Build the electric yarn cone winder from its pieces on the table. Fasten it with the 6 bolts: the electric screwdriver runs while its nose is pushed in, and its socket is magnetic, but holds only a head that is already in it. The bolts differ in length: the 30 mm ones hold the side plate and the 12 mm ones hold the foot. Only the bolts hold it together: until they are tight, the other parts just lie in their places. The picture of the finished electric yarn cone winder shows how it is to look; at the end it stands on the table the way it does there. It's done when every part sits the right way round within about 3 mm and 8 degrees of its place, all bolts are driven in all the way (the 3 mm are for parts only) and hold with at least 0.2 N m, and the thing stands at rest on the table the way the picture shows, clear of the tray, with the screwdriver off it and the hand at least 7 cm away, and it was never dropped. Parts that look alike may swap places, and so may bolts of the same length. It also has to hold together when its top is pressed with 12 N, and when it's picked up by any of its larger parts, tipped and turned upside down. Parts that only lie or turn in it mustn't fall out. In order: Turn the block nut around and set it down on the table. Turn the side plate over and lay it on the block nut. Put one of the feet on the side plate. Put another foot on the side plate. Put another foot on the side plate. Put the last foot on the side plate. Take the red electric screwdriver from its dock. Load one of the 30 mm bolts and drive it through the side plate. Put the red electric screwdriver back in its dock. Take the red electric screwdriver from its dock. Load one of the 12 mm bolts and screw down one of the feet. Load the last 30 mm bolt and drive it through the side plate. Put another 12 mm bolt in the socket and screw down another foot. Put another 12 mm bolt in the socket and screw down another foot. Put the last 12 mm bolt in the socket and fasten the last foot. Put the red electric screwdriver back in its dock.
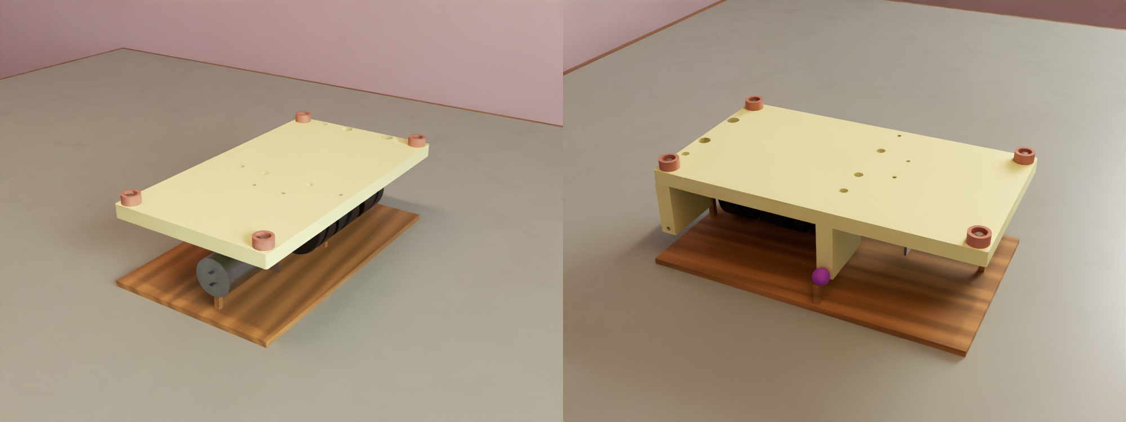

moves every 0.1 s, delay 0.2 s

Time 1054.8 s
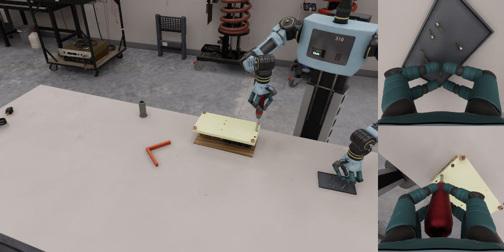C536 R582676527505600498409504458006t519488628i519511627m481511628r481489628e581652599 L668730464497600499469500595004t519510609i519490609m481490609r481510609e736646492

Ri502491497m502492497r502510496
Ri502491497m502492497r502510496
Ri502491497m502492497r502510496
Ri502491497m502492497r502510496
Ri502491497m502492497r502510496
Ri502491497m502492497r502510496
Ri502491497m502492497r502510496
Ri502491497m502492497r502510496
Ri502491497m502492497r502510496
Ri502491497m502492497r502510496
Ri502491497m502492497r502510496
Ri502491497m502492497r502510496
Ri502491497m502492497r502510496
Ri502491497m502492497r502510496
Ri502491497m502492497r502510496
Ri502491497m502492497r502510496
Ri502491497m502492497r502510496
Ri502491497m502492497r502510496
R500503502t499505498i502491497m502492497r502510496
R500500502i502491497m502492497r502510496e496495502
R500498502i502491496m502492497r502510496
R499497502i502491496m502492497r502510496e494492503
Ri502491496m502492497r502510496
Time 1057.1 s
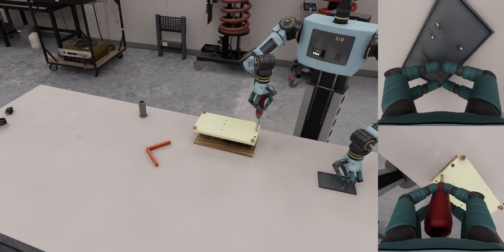C536 R582675527505600498409504458007t519488628i519511628m481511628r481489628e581651599 L668730464497600499469500595004t519510609i519490609m481490609r481510609e736646492

Ri502491496m502492496r502510495
Ri502491496m502492496r502510495
Ri502491496m502492496r502510495
Ri502491497m502492497r502510496
Ri502491496m502492497r502510496
Ri502491496m502492497r502510496
Ri502491496m502492497r502510496
Ri502491496m502492496r502510495
Ri502491496m502492496r502510495
Ri502491496m502492496r502510495
Ri502491496m502492497r502510495
Ri502491496m502492497r502510496
Ri502491496m502492497r502510496
Ri502491496m502492497r502510496
Ri502491497m502492497r502510496
Ri502491496m502492497r502510495
Ri502491496m502492497r502510495
Ri502491496m502492497r502510495
Ri502491496m502492497r502510496
Ri502491496m502492497r502510496
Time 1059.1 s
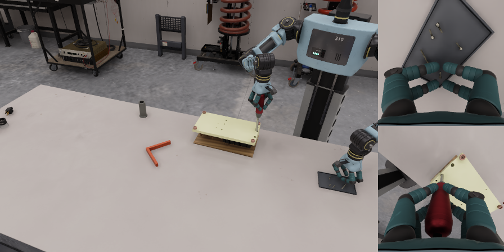C536 R582675528505600498409504458007t519488628i519511627m481511628r481489628e580649599 L668730464497600499469500595004t519510609i519490609m481490609r481510609e736646492

Ri502491496m502492497r502510496
Ri502491496m502492496r502510495
Ri502491496m502492496r502510495
Ri502491496m502492496r502510495
Ri502491497m502492497r502510496
Ri502491496m502492497r502510495
Ri502491496m502492497r502510495
Ri502491496m502492497r502510496
Ri502491496m502492497r502510496
Ri502491496m502492497r502510496
Ri502491496m502492496r502510495
Ri502491496m502492496r502510495
Ri502491496m502492496r502510495
Ri502491496m502492497r502510496
Ri502491496m502492497r502510496
Ri502491496m502492497r502510496
Ri502491496m502492497r502510495
Ri502491496m502492497r502510495
R500502501i502491496m502492497r502510495
R500501501i502491496m502492497r502510496
R501500502i502491496m502492497r502510496
Ri502491496m502492497r502510496
R500499501i502491496m502492496r502510495
R500499500i502491496m502492496r502511495
Ri502491496m503492496r502511495
R499498501i502490496m503492497r502511495
R499498502i502490496m503492497r502510495
R499499503i502490496m503492497r503510495
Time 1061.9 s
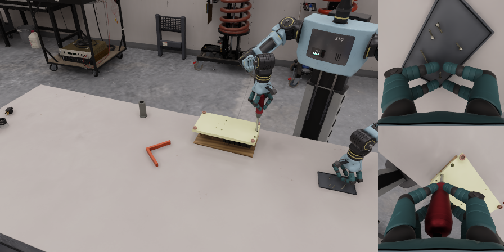C536 R582675527505600499409504458007t519488628i519511627m481511628r481489628e580649599 L668730464497600499469500595004t519510609i519490609m481490609r481510609e736646492

R500500503i502490495m503492496r503510495
R500501502i502490495m503492496r503511495
R500502502i503490495m503492496r503511495
R500502501i503491496m503492496r503511495
Ri503491496m503492496r503511495
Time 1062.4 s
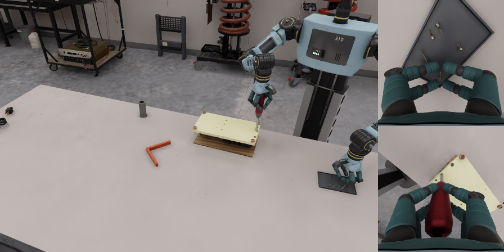C536 R582675528505600498409504458007t519488628i519511627m481511628r481489628e579649599 L668730464497600499469500595004t519510609i519490609m481490609r481510609e736646492

Ri503491496m503492497r503511495
R500500502i503491496m503492497r503511495
Ri503491496m503492497r503511495
Ri503491496m503492496r503510495
R500501502i503490496m503492496r503510495
R500502502i503490496m503492496r503511495
Ri503491496m503492496r503511495
R501501502i503491496m503492497r503511495
R501500502i503491496m503492497r503510495
Ri503491496m503492497r503510495
R500501502i503491496m503492496r503510495
Ri503491496m503492496r503511495
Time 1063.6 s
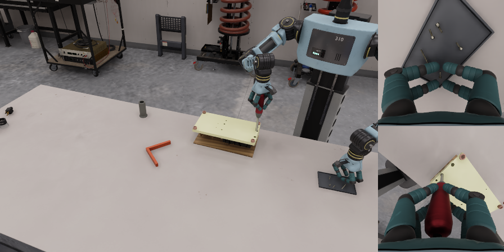C536 R582675528505600498409504458006t519488628i519511627m481511628r481489628e580650599 L668730464497600499469500595004t519510609i519490609m481490609r481510609e736646492

R500502502i503491496m503492496r503511495
Ri503491496m503492496r503511495
R502501501i503491496m503492496r503510495
R501500501i503491496m503492496r503511495
R500501501i503491496m503492497r503511495
Ri503491496m503492497r503511495
Ri503491496m503492497r503511495
Ri503491496m503492496r503510495
R500501501i503491496m503492496r503510495
R501500500i503491496m503492496r503511495
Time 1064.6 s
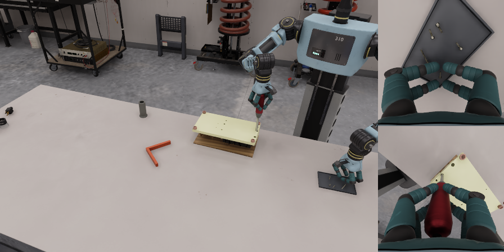C536 R582675528505600498409504458007t519488628i519511627m481511627r481489628e580650599 L668730464497600499469500595004t519510609i519490609m481490609r481510609e736646492

R502500499i503491497m503492497r503511496
Ri503491497m503492497r503510496
R500499500i503491496m503492497r503510495
R499499500i503490496m503492497r503510495
Ri503490496m503492497r503510495
R499498501i503490495m503492496r503510495
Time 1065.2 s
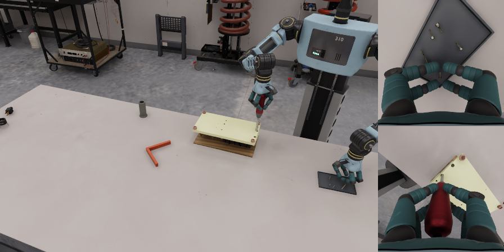C536 R582675527505600499409504458007t519488628i519511627m481511628r481489628e580649599 L668730464497600499469500595004t519510609i519490609m481490609r481510609e736646492

Ri503490495m503491496r503510495
R500500502i503490495m503491496r503510495
Ri503490495m503492496r503510495
R501501502i503490496m503492497r503510496
R500502501i503490496m503492497r503510496
R500502501i503490496m503492497r503510496
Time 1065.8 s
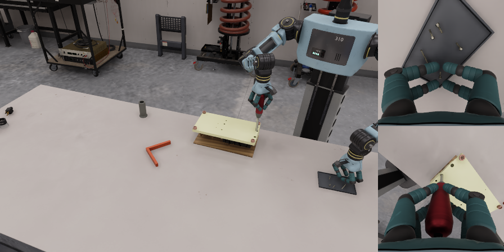C536 R582675527505600498409504458007t519488628i519511627m481511628r481489628e580649599 L668730464497600499469500595004t519510609i519490609m481490609r481510609e736646492

Ri503490496m503492497r503511495
R499500501i503490495m503492496r503511495
R499499502i503490496m503492497r503510496
Ri503490496m503492497r503510496
R500501502i503490496m503492497r503510496
R500502502i503490495m503492496r503511495
Ri503490495m503492496r503511495
R500502502i503490495m503492496r503511495
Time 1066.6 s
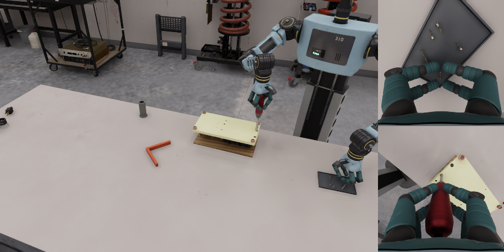C536 R581675527505600498409504458007t519488628i519511627m481511628r481489628e580649599 L668730464497600499469500595004t519510609i519490609m481490609r481510609e736646492

R499501502i503491496m503492496r503511495
R499500503i503491496m503492496r503510495
R500500502i503491496m503492497r503510495
R500501502i503491496m503492496r503510495
Ri503491496m503492496r503510495
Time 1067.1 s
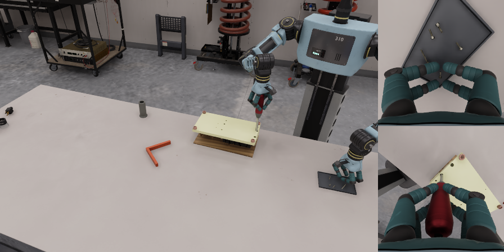C536 R581675528505600498409504458007t519488628i519511627m481511628r481489628e580649599 L668730464497600499469500595004t519510609i519490609m481490609r481510609e736646492

R500502501i503491496m503492496r503510495
R500503501i503491496m503492496r503510495
R500502502i503491496m503492497r503510496
R499500503i503491496m503492497r503510496
R499500503i503491496m503492497r503510496
Ri503490496m503492496r503510495
R500502502i503490496m503492496r503511495
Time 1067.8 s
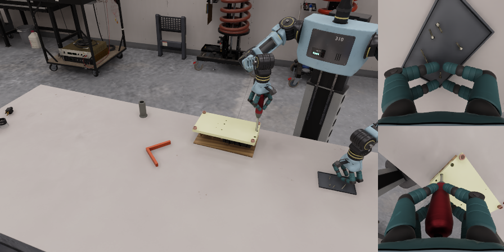C536 R581675528505600498409504458007t519488628i519511627m481511628r481489628e580649599 L668730464497600499469500595004t519510609i519490609m481490609r481510609e736646492

Ri503490496m503492496r503511495
Ri503491496m503492496r503510495
R500500503i503491496m503492496r503510495
R500499503i503491497m503492497r503510496
R500500502i503491497m503492497r503510496
Ri503491497m503492497r503510496
R500502501i503490496m503491497r503511496
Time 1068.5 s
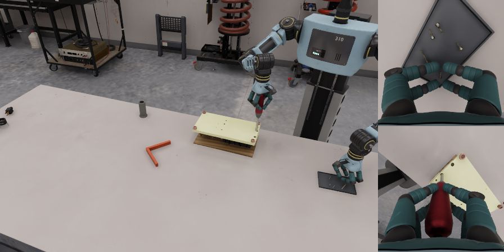C536 R582675528505600498409504458007t519488628i519511627m481511628r481489628e579650600 L668730464497600499469500595004t519510609i519490609m481490609r481510609e736646492

R500503501i503490495m503491496r503511495
R500503502i503490496m503491496r503511495
R501501503i503491496m503492496r503511495
R501500502i503491496m503492496r503511495
Ri503491496m503492496r503511495
R500501501i503491496m503492496r503511495
R500502501i503491496m503492496r503511495
Ri503491496m503492496r503511495
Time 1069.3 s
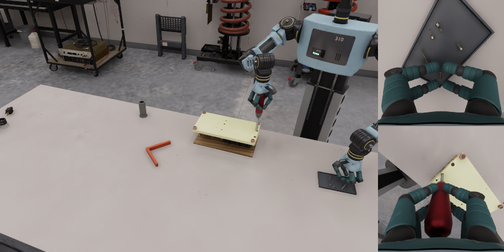C536 R582675528505600498409504458006t519488628i519511627m481511628r481489628e580650600 L668730464497600499469500595004t519510609i519490609m481490609r481510609e736646492

R500501502i503491497m503492497r503511495
R501499502i503491497m503492497r503511495
R501500501i503491497m503492497r503511495
R501501501t499504498i503490496m503491496r503511495
Ri503490496m503491496r503511495
Ri503490496m503491496r503511495
Ri503491496m503492497r503511495
R501501502i503491496m503492497r503511495
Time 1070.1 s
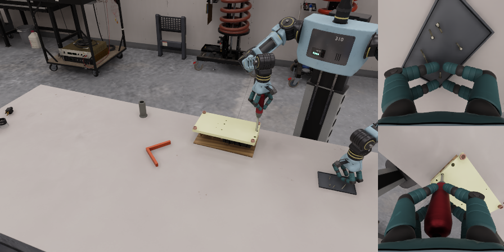C536 R582675528505600498409504458007t519488628i519511627m481511628r481489628e580650599 L668730464497600499469500595004t519510609i519490609m481490609r481510609e736646492

R502500501i503491497m503492497r503511495
Ri503491497m503492497r503511495
R502499500i503491497m503492497r503511495
R501499499i503491496m503492497r503511495
Ri503491496m503492497r503511495
R500498499i503490496m503492497r503511495
Ri503490496m503492497r503511495
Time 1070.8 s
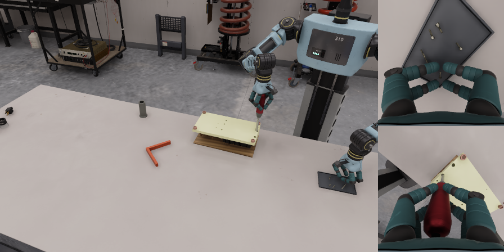C536 R583675528505600498409504458007t519488628i519511627m481511628r481489628e580650599 L668730464497600499469500595004t519510609i519490609m481490609r481510609e736646492

R500499501i503490496m503492497r503511495
R501501501i503490496m503492497r503511495
Ri503490496m503492497r503511495
Ri503490496m503492497r503511495
R500502502i503491496m503492497r503511495
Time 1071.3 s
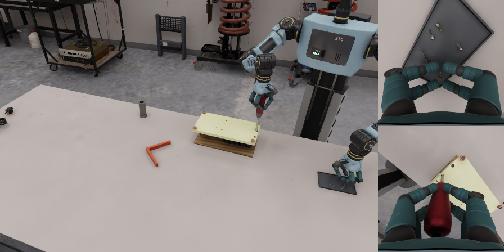C536 R583675527505600499409504458007t519487628i519511628m481511628r481489628e580650599 L668730464497600499469500595004t519510609i519490609m481490609r481510609e736646492

Ri503491496m503492497r503511495
R499500500i503491496m503492497r503511495
R499499500i503491496m503492497r503511495
R500500501i503491496m503492497r503511495
R500501502i503491496m503492497r503511495
R500502502i503491496m503492497r503511495
Ri503491496m503492497r503511495
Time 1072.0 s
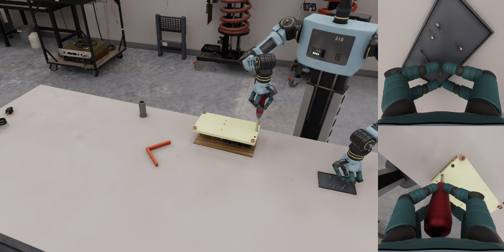C536 R582675527505600499409504458007t519487628i519511628m481511628r481489628e580649598 L668730464497600499469500595004t519510609i519490609m481490609r481510609e736646492

R500503501t499505499i503491496m503492497r503511495
R499501501i503491496m503492497r503511495
R499500500i503491496m503492497r503511495
Ri503491496m503492496r503511495
R500501501i503490496m503492496r503511495
R500502501i503490496m503492496r503511495
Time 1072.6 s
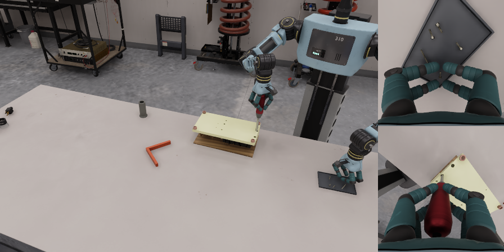C536 R582675527505600499409504458007t519488628i519511628m481511628r481489628e580649598 L668730464497600499469500595004t519510609i519490609m481490609r481510609e736646492

Rt499505498i503490496m503492497r503511495
R500501502i503490496m503492497r503511495
R499500502i503490496m503492497r503511495
R498499501i503490496m503492497r503511495
R499500501i503490495m503492496r503511495
R500501501i503490495m503491496r503511495
R500502501i503490495m503491496r503511495
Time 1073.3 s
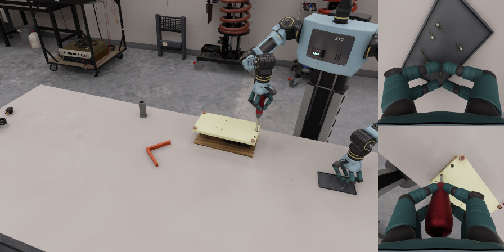C536 R582675527505600499409504458007t519488628i519511628m481511628r481489628e580649598 L668730464497600499469500595004t519510609i519490609m481490609r481510609e736646492

Ri503490496m503492497r503511495
R500502502i503490496m503492497r503511495
R498500503i503490496m503492497r503511495
Ri503490495m503492496r503511495
Ri503490495m503491496r503511495
R498499503i503490495m503491496r503511495
Ri503490495m503491496r503511495
R500499503i503490495m503491496r503511495
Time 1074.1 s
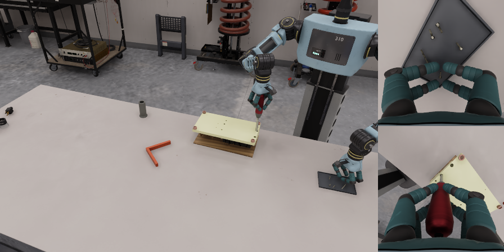C536 R581675527505600498409504458007t519488628i519511628m481511628r481489628e580649599 L668730464497600499469500595004t519510609i519490609m481490609r481510609e736646492

R500498504i503490495m503491496r503511495
R501499503i503490496m503491496r503511495
R500500503i503490496m503491496r503511495
R500501502i503490496m503491496r503511495
Ri503490495m503491496r503511495
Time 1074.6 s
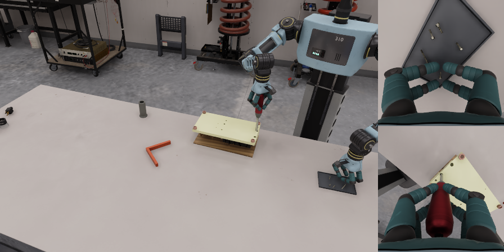C536 R581675528505600498409504458007t519488628i519511628m481511628r481489628e580649599 L668730464497600499469500595004t519510609i519490609m481490609r481510609e736646492

R500501501i503490495m503491496r503511495
R500502501i503490496m503491496r503511495
R499501501i503490496m503491496r503511495
R500500502i503490496m503491496r503511495
R500499503i503490496m503491496r503511495
R501499503i503490496m503491496r503511495
R502498503i503490496m503491496r503511495
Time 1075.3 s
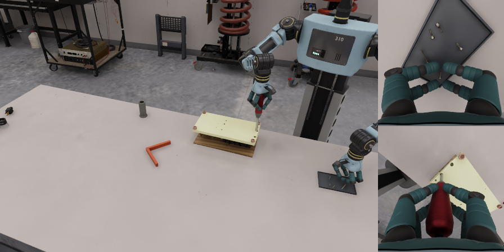C536 R581675528505600498409504458007t519488628i519511627m481511628r481489628e580650599 L668730464497600499469500595004t519510609i519490609m481490609r481510609e736646492

R502499503i503490496m503491496r503511495
R502498503i503490496m503491496r503511495
Ri503490495m503491496r503511495
R501499502i503489495m503491496r503511495
R501500502i503489495m503491496r503511494
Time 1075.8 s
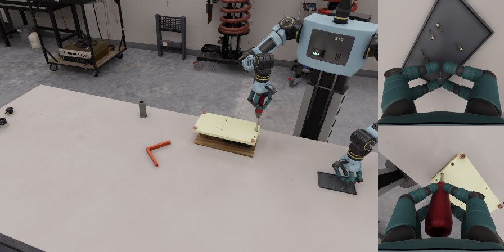C536 R582674528505600498409504458007t519488628i519511627m481511628r481489628e580650600 L668730464497600499469500595004t519510609i519490609m481490609r481510609e736646492

R501501502i503490496m503491496r503511495
R501502502i503490496m503491496r503511495
R500503501i503490496m503491496r503511495
Ri503490496m503491496r503511495
R499501501i503490496m503491496r503511495
R501499501i503490496m503491496r503511495
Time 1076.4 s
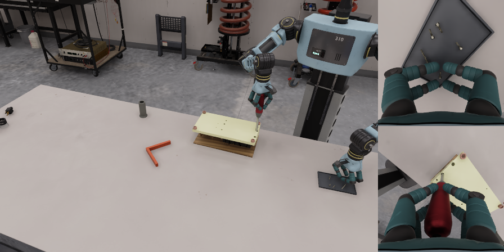C536 R582675528505600498409504458007t519488628i519511627m481511628r481489628e580650600 L668730464497600499469500595004t519510609i519490609m481490609r481510609e736646492

Ri503490496m503491496r503511495
R502501501i503490496m503491496r503511495
Ri503490496m503491496r503511495
R501502502i503490496m503491496r503511495
R500503502i503491496m503491496r503511495
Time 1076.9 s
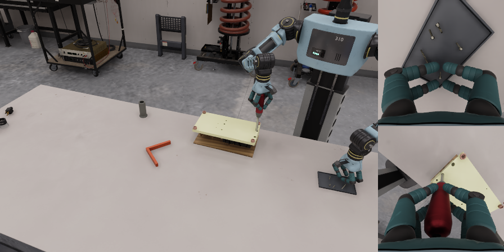C536 R582675528505600498409504458007t519488628i519511627m481511628r481489628e580650600 L668730464497600499469500595004t519510609i519490609m481490609r481510609e736646492

R500502501i503491496m503491496r503511495
R501501500i503491496m503491496r503511494
Ri503491496m503492496r503511494
Ri503491496m503492496r503511494
Ri503491496m503492496r503511495
Ri503491496m503492497r503511495
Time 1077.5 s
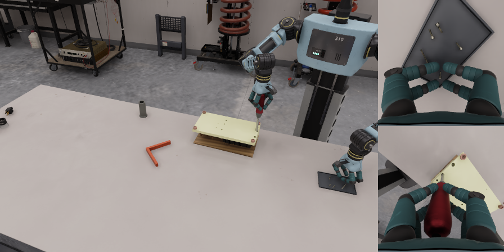C536 R582675528505600498409504458007t519488628i519511627m481511628r481489628e580650599 L668730464497600499469500595004t519510609i519490609m481490609r481510609e736646492

Ri503491496m503492497r503511495
Ri503491496m503492497r503511495
Ri503491496m503492497r503511495
Ri503491496m503492496r503511495
Ri503491496m503492496r503511495
Ri503491496m503492496r503511495
Ri503491496m503492497r503511495
Ri503491496m503492497r503511495
Ri503491496m503492497r503511495
Ri503491496m503492497r503511495
Ri503491496m503492497r503511495
Ri503491496m503492497r503511495
Ri503491496m503492497r503511495
Ri503491496m503492497r503511495
Ri503491496m503492497r503511495
Ri503491496m503492497r503511495
Ri503491496m503492497r503511495
Ri503491497m503492497r503511496
Ri503491497m503492497r503511496
Ri503491496m503492497r503511495
Ri503490496m503491497r503511495
Ri503490496m503491497r503511495
Ri503491496m503491496r503511495
Rt499505498i503491496m503492496r503511495
R501500502i503491496m503492496r503511495
R500498502i503491496m503492496r503511495
Ri503491497m503492497r503511495
R500498501i503491497m503492497r503511495
Ri503491496m503491497r503511495
Ri503490496m503491496r503511495
